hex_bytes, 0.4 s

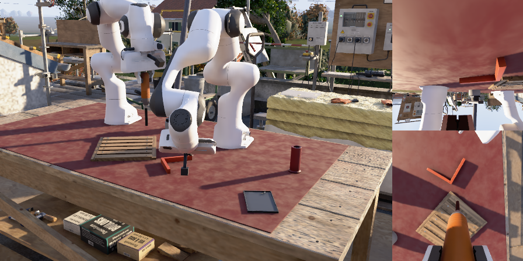R -198 239 1534, 5 100 -5, -68 0 -73, 34. L -24 482 1362, 7 65 76, -100 0 10, 2. Camera 1341, 0 28 96, 100 -1 0

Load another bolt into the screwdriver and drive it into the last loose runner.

800800800800800800B0A60EADC9B048A5925B3FFF
